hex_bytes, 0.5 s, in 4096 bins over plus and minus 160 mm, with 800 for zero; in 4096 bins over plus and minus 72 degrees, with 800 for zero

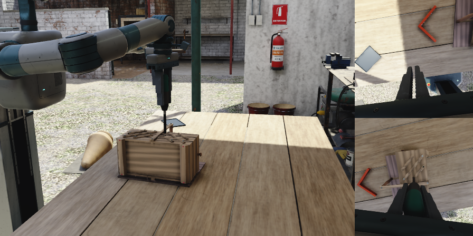R -51 279 1253, 0 100 0, -55 0 -83, 33. L -107 286 1685, -1 100 1, -24 0 -97, 7. Base. Camera 1329, 0 26 96, 100 2 0

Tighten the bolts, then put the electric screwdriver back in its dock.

7FD8088CE800800800D2F800800800800800800EEC800800800
